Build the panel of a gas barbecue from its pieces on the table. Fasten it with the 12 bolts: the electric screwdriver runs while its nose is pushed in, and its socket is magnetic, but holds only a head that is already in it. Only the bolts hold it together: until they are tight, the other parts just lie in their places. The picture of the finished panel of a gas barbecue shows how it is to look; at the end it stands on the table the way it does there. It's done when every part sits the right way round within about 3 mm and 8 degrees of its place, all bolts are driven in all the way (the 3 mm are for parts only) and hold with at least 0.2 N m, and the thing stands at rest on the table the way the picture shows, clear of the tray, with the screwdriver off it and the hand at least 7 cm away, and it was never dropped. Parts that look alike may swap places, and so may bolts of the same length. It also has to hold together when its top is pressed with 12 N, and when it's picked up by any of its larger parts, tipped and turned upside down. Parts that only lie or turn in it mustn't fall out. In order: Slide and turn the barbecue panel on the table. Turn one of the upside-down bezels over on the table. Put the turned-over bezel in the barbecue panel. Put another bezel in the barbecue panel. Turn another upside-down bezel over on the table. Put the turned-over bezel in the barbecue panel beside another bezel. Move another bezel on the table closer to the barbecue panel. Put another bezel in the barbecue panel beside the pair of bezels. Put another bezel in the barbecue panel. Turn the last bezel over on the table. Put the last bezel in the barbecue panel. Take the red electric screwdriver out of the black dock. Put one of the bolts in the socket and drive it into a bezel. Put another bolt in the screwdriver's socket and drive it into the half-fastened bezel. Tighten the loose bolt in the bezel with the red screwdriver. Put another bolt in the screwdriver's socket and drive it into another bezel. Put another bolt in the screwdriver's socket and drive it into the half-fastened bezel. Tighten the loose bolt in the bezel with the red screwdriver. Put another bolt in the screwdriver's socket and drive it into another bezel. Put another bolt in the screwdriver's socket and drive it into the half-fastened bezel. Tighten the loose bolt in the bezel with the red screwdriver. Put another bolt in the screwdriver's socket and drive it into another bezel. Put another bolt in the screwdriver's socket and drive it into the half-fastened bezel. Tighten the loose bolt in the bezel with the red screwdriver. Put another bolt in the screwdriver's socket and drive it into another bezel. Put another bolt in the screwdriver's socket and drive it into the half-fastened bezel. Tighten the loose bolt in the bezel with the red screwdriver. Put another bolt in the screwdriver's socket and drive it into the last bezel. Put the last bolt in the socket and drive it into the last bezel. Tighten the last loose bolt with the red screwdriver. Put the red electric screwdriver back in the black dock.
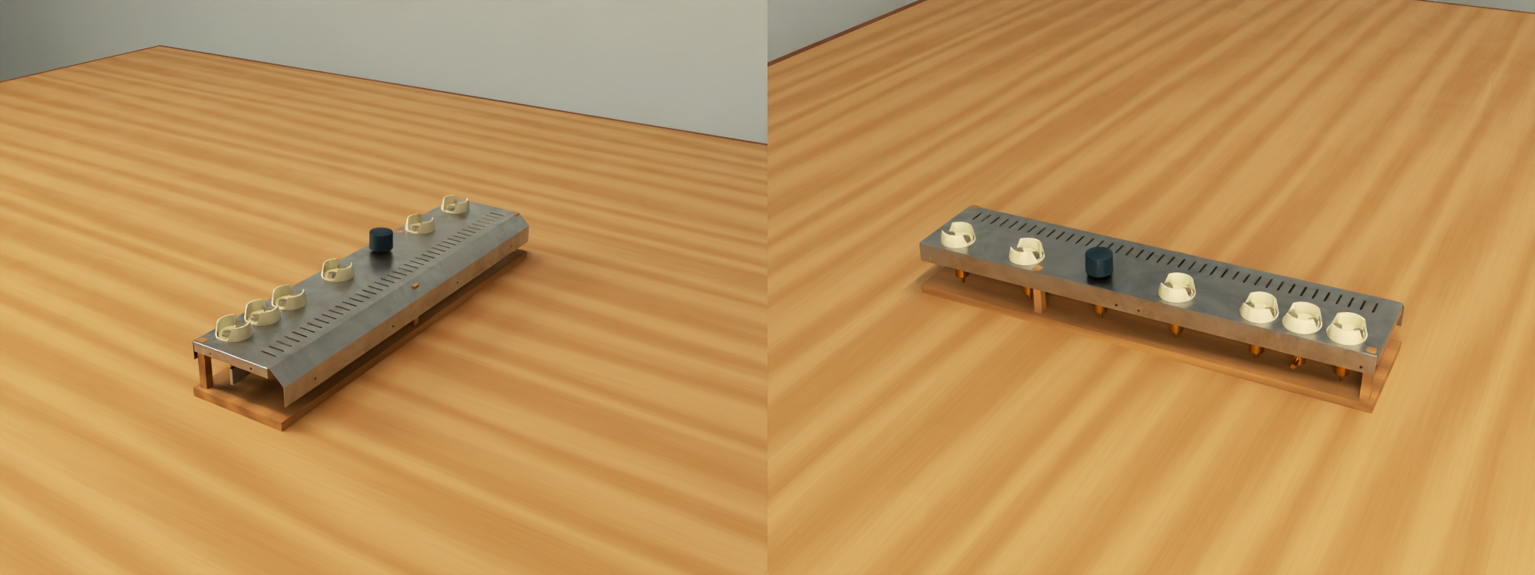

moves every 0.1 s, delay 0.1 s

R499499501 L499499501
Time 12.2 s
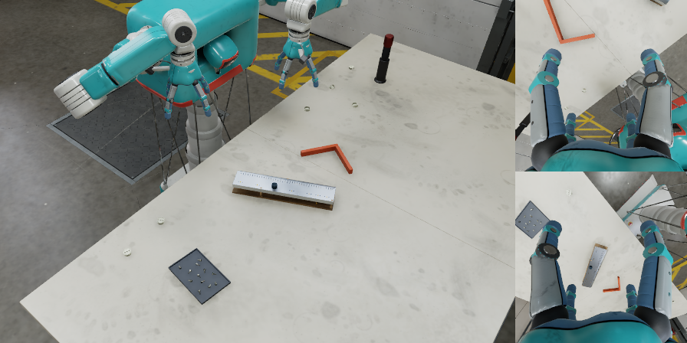C544 R457689510500600500563500578126t500427623i572500623m500572623r428500623e396669490 L533703564500600500437500422126t500573623i573500623m500427623r427500623e564665627

hold
hold
hold
L500498500
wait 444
R500498500
R504501500500498500500
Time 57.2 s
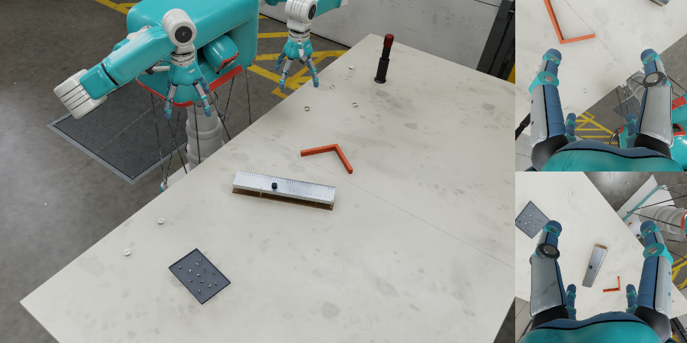C544 R457689510500600500563500578126t500427623i572500623m500572623r428500623e396669491 L533703564500600500437500422126t500573623i573500623m500427623r427500623e564665627

R509505500500495500500e506500498
R516511498500491500500e509499498
R523516497500488500500e514499497
R530521497500484500500e519499497
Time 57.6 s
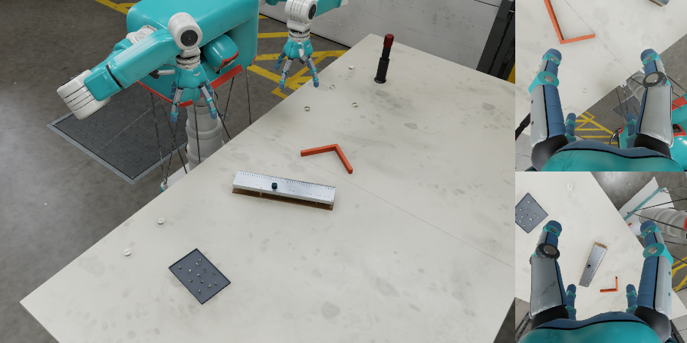C544 R462692509500600500557500582126t500427623i572500623m500572623r428500623e399669490 L533703564500600500437500422126t500573623i573500623m500427623r427500623e564665627

R534525497500482499500e523500496
R535527497500481499500
R535528498500481499500
R535530499500482500500
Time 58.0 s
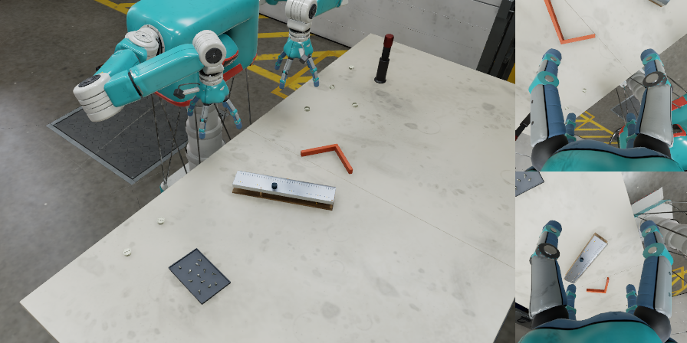C544 R476703508500600501533499594126t500427623i572500623m500572623r428500623e410671488 L533702564500600500437500422126t500573623i573500623m500427623r427500623e564664627

R535529498499482499500
R534529498499482499500e529516501
R534530498500482500500 Le500502500
R534532498500482500500e529518504
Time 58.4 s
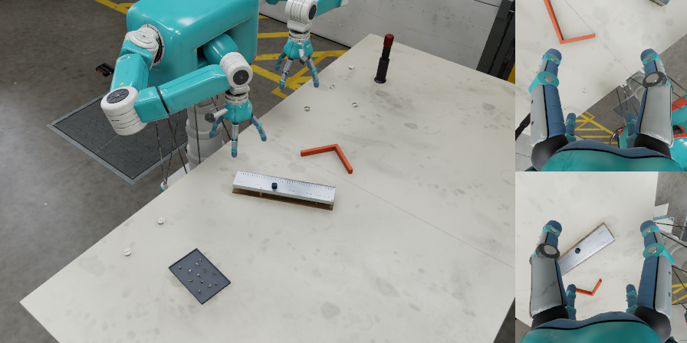C544 R492717507499600500506500600126t500427623i572500623m500572623r428500623e424680487 L533703564500600500437500422126t500573623i573500623m500427623r427500623e564664627

R534534497500483499500
R534530498499483498500
R531533500499483499500
R532533500500483500500
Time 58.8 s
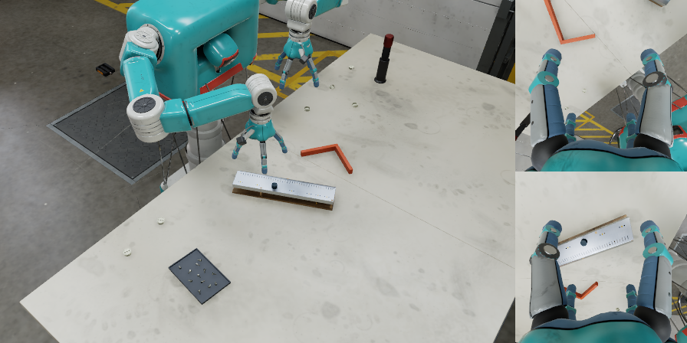C544 R507732505499600501479499598126t500427623i572500623m500572623r428500623e437687490 L533703564500600500437500422126t500573623i573500623m500427623r427500623e564664627

R532533500500483500500
R528528499499485499500 L499498501
R522523498499488499500
R515516499500492499500
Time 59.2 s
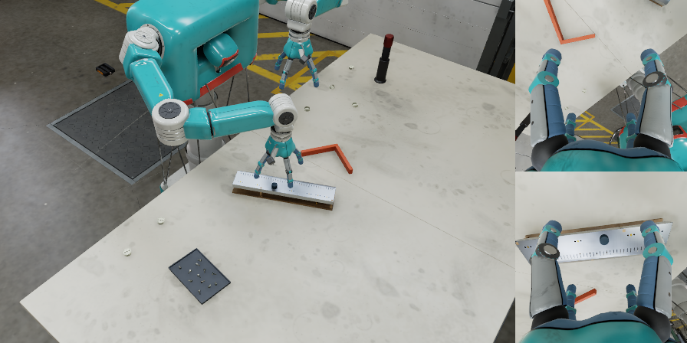C544 R521747505499600500455499589126t500427623i572500623m500572623r428500623e449694495 L533703564500600500437500422126t500573623i573500623m500427623r427500623e564664627

R508510500500495499500
R503504500
R500499501500499500500
R500498501
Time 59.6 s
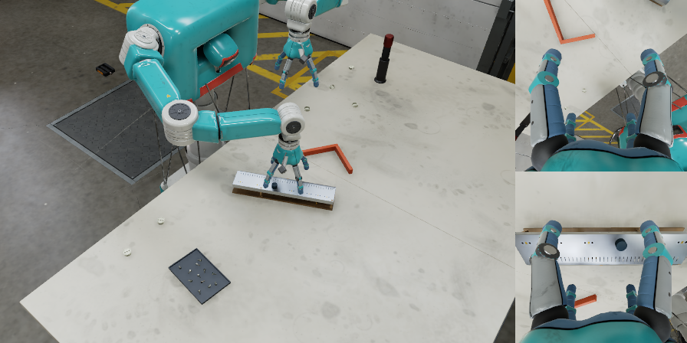C544 R526752504500600500448500585126t500427623i572500623m500572623r428500623e453697498 L533703564500600500437500422126t500573623i573500623m500427623r427500623e564664627

hold
hold
hold
hold
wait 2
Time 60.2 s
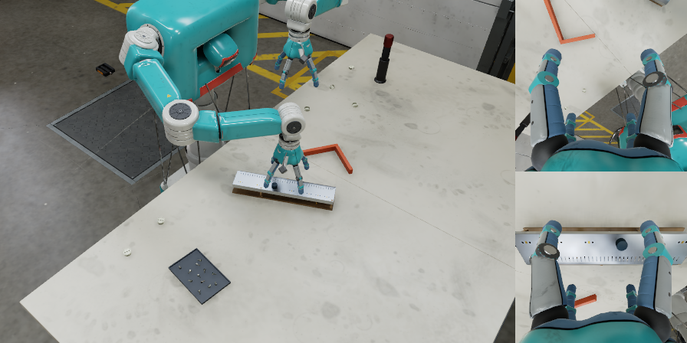C544 R526752505500600501447499585126t500427623i572500623m500572623r428500623e454697498 L533703564500600500437500422126t500573623i573500623m500427623r427500623e564664627

hold
hold
hold
hold
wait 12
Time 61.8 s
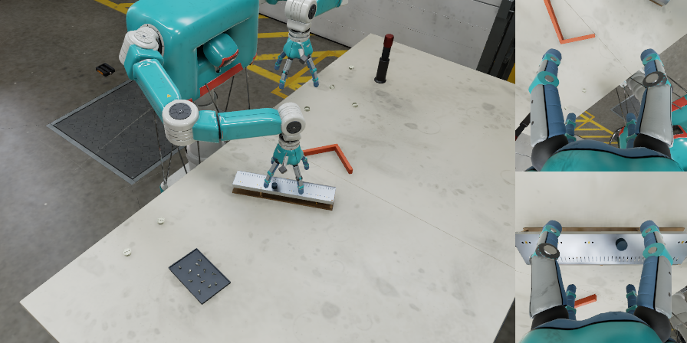C544 R526752505500600501447499585126t500427623i572500623m500572623r428500623e454697498 L533703564500600500437500422126t500573623i573500623m500427623r427500623e564664627

hold
hold
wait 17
R499502501
R500506501
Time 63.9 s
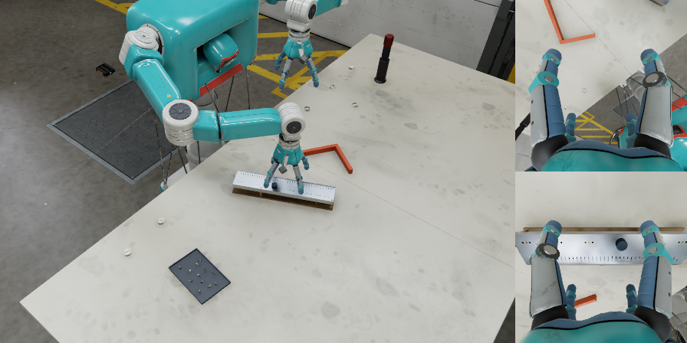C544 R526752505500600501447499585126t500427623i572500623m500572623r428500623e454697498 L533703564500600500437500422126t500573623i573500623m500427623r427500623e564664627

R501513502
R501518502
R500519502
R500516501
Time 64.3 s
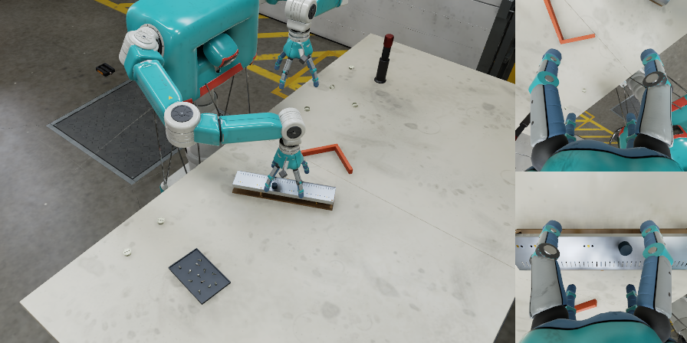C544 R526758505500600501447499585126t500427623i572500623m500572623r428500623e454700499 L533703564500600500437500422126t500573623i573500623m500427623r427500623e564664627

R500511500
R500506500
R499502501
R499500501
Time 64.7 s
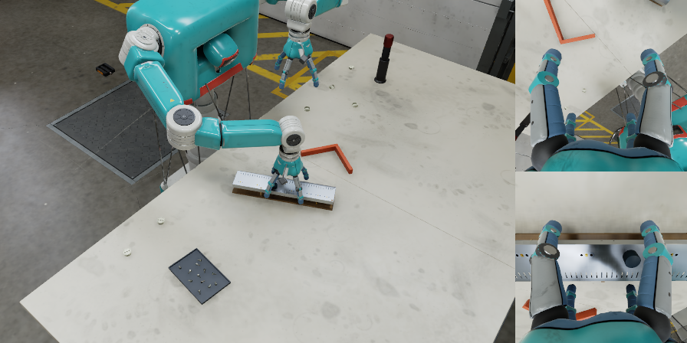C544 R526764505500600501447499585126t500427623i572500623m500572623r428500623e455702500 L533703564500600500437500422126t500573623i573500623m500427623r427500623e564664627

hold
Rt500503500i497500500m500497500r503500500
Rt500512500i489500500m500489500r511500500
Ri488500500m500488500r512500500
Rt500510499i490500499m500490499r510500499
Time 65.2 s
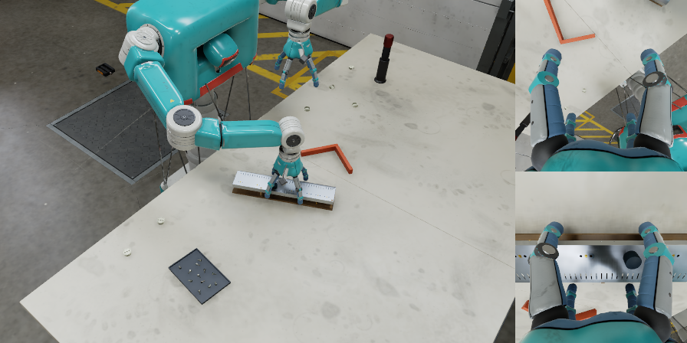C544 R526764505500600501447499585122t500432624i568500624m500568624r432500624e455703500 L533703564500600500437500422126t500573623i573500623m500427623r427500623e564664627

Rt500507499i490500499m500490499r510500499
Rt500505500i489500500m500489500r511500500
Rt500498501i497500501m500497501r503500501
Rt500500502i490500501m500491501r509500501
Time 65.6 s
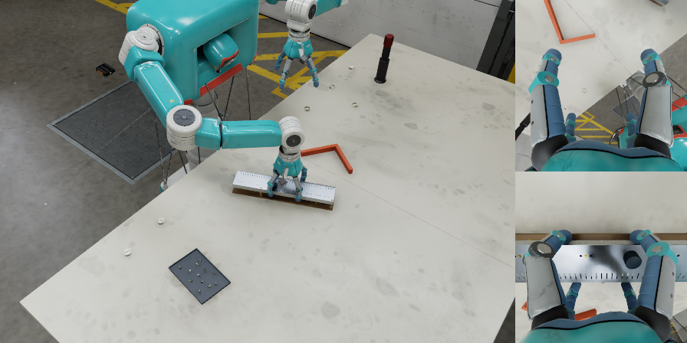C544 R526764505500600501447499585102t500442623i558500623m500557623r443500623e455703500 L533703564500600500437500422126t500573623i573500623m500427623r427500623e564664627

Rt500506502i483500501m500484501r516500501
Rt500509501i480500500m500482500r518500500
Rt500509501
hold
Ri481499500r516499500
Ri481499501r516499501
Ri481499501r516499501
Ri481499500m501484500r516499500
Rt500508501i481499500m501484500r516499500
Ri481498500m501483501r516498500
Ri481498500m501483501r516498500
Ri481498500m501483500r516498500
R499499500i481498500m501483500r516498500
R498499501499499500500i481498500m501483500r516498500
R496499503499497500500i481498500m501483500r516498500
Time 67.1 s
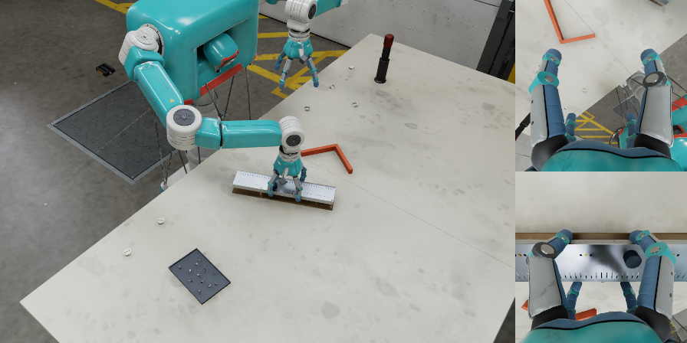C544 R526764505500600501447499585101t500442624i557500623m500556624r445500624e455703500 L533703564500600500437500422126t500573623i573500623m500427623r427500623e564664627

R493499506500494500500i481498500m502483500r516498500
R490499509500491500500i481497500m502484500r515497500
R487498511500488500500i481497500m502484500r514497500
R485498512500486500500t500508501i481497500m502484500r514497500
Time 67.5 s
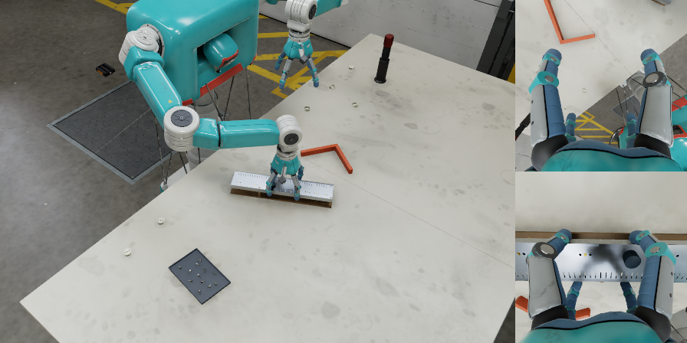C544 R524764507500600500441500581102t500440624i557500623m500556624r446500624e452703499 L533703564500600500437500422126t500573623i573500623m500427623r427500623e564664627

R484498513500485500500i481497500m502484500r514497500
R484498514500484500500t500509501i481497500m502484500r514497500
R485498514500483500500i481496500m502484500r513496500
R485498514500484500500i481496500m502484500r513496500
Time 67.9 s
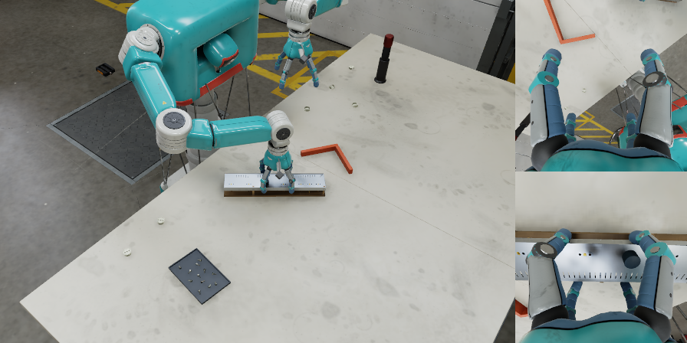C544 R518764512500600500425500566102t500440624i557500623m500556624r446500624e447703496 L533703564500600500437500422126t500573623i573500623m500427623r427500623e564664627

R485498514500484501500i482496500m502484500r513496500
R485498513500484501500i481496500m502484500r513496500
R485498514500484500500i481496500m503484500r513496500
R484498514500484500500i481496500m503484500r513496500
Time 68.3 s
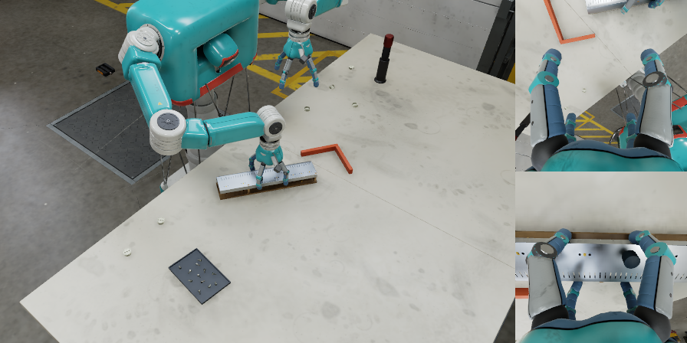C544 R512764518500600500412500547103t500440624i556500623m500556623r446500624e444702494 L533703564500600500437500422126t500573623i573500623m500427623r427500623e564664627

R483499514500484500500i482496500m503484500r513496500
R483499514500484500500i482496500m503484500r512496500
R484499513500484500500t501508500i482496500m503484500r512496500
R485499513500483500500i482496500m503484500r512495500
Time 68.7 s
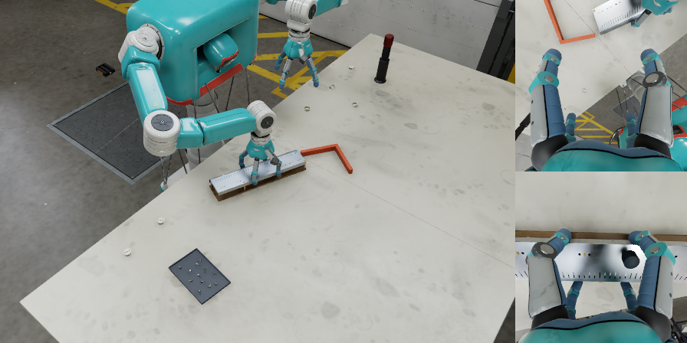C544 R505764524500600500403500525103t500440624i556500623m500556623r446500624e440702493 L533703564500600500437500422126t500573623i573500623m500427623r427500623e564664627

R485499513500483500500t501509501i482495500m503484501r512495500
R484498513500484500500t501509501i482495500m503484500r511495500
R484499513500484500500t501509501i481495500m503484500r511495500
R485499512500484500500t501510501i481495500m503485500r511495500
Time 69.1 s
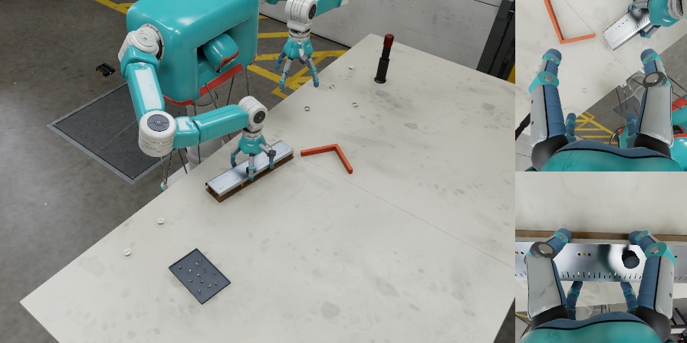C544 R498764529499600500400499501103t500440624i556500623m500556623r446500624e437701492 L533703564500600500437500422126t500573623i573500623m500427623r427500623e564664627

R486499511500485499500t501509501i481495500m503485501r511495500
R486500510500487499500t501508501i482495500m503485501r511495500
R488499509500490500500t501508501i482495500m503485501r510495500
R491499507500492500500t501509501i482495500m503485501r510495500
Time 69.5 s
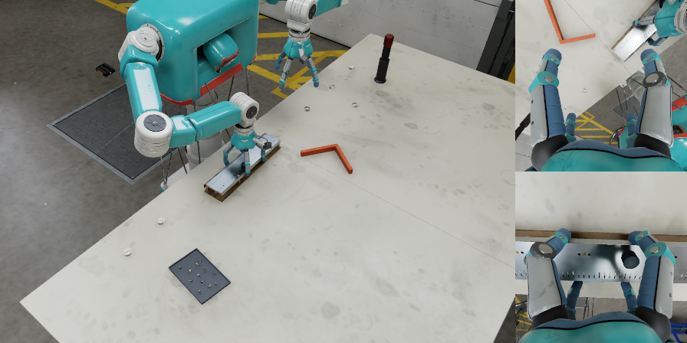C544 R493764534500600500402500480104t500440624i556500624m500557623r446500623e435701491 L533703564500600500437500422126t500573623i573500623m500427623r427500623e564664627

R494499505500494500500t501510501i482494500m504485501r510494500
R496499503t501510501i482494500m504485501r510494501
R498499502500498499500t501508501i482494500m504485501r510494501
Rt501509501i482494500m504485501r510494501
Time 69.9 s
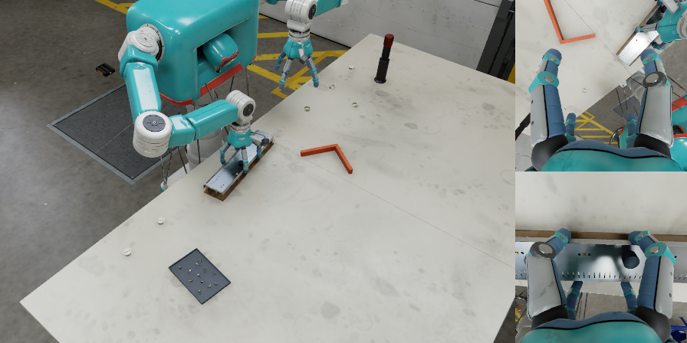C544 R490764536499600500404499473103t500440624i556500624m500557623r446500623e435701491 L533703564500600500437500422126t500573623i573500623m500427623r427500623e564664627

Rt501508501i482494500m504485501r510494500
Rt501508501i482494500m504485501r510494500
Rt501509501i482494500m504485501r510494500
Rt501509501i482494500m504486501r510494500
Rt501509501i482494500m504486501r510494500
Rt501509501i482494500m504486501r510494500
Rt501506501i486497501m503489501r507497501
Rt500502500i495498500m501496500r502498500
Rt500499500i501500500m500501500r499500500
Rt500498500i502500500m500502500r498500500
Rt500497500i503500500m500503500r497500500
Rt500496500i504500500m500504500r496500500
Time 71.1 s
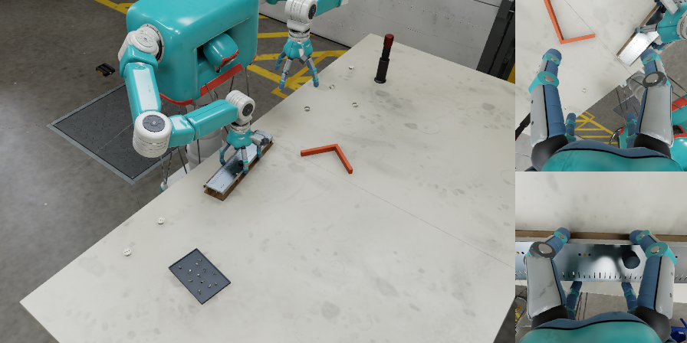C544 R490764536500600500404500472109t500437624i558500623m500559623r444500624e435701491 L533703564500600500437500422126t500573623i573500623m500427623r427500623e564664627

Ri506500500m500505500r493500500
Ri504500500m500503500
Rt500501500
hold
Rt500498500i504500500m500504500r495500500
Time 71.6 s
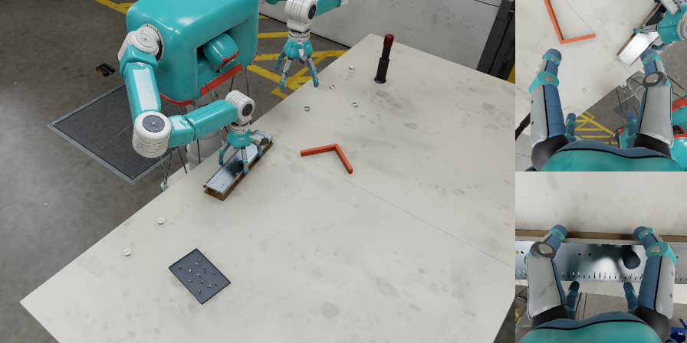C544 R490764536500600500404500471115t500435624i563500624m500564623r437500624e434701491 L533703564500600500437500422126t500573623i573500623m500427623r427500623e564664627

Rt500492500i509500500m500509500r490500500
hold
hold
hold
R500497500r501500500
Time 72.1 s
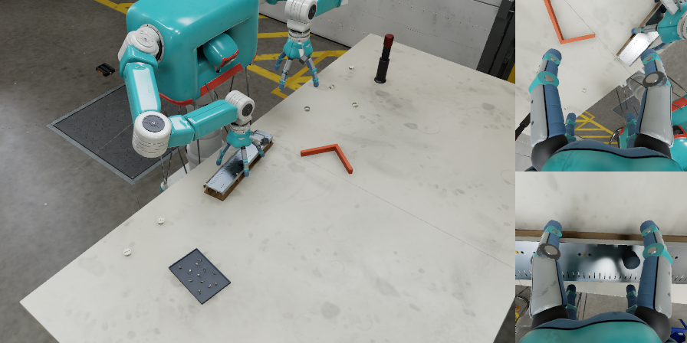C544 R490764536500600500404500471126t500427624i573500623m500573623r427500624e434701491 L533703564500600500437500422126t500573623i573500623m500427623r427500623e564664627

R500494500
R499484501
R499475501
R500474501
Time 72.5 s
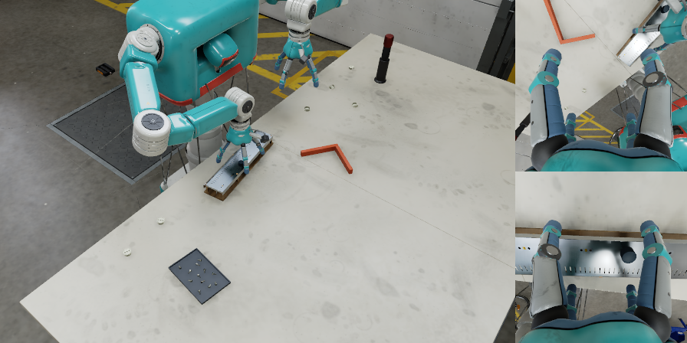C544 R490760536500600500404500471126t500427624i572500623m500573623r428500624e434700491 L533703564500600500437500422126t500573623i573500623m500427623r427500623e564664627

R499480501
R499488501
hold
hold
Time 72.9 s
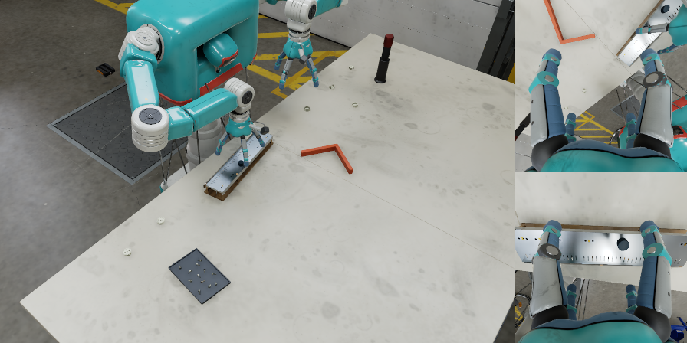C544 R490753536500600500404500471126t500427624i572500623m500573623r428500624e435695490 L533703564500600500437500422126t500573623i573500623m500427623r427500623e564664627

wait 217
Ri501500499r499500499
Ri507500497r493500496
Ri512500494r485500492
Ri520500488r485500492
